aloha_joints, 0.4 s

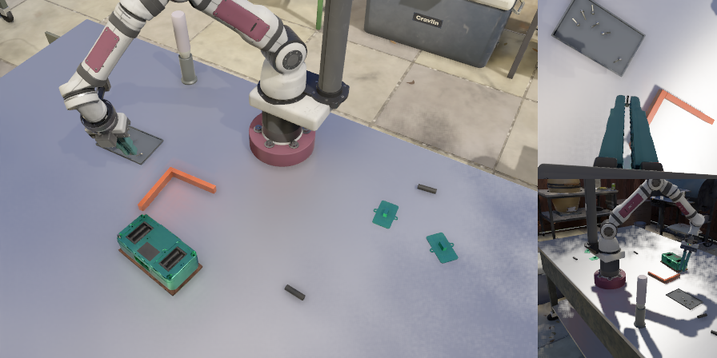R joints 33 38 97 -34 70 -71, 282 -245 100, -32 -6 -95, -46 88 10, 6. Camera 783 442 936, -54 -34 -77, -52 86 -1
[0.572, 0.665, 1.694, -0.594, 1.224, -1.246, 0.08]

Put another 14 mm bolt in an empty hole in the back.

[0.618, 0.524, 1.875, 0.008, 0.922, -1.626, 0.05]
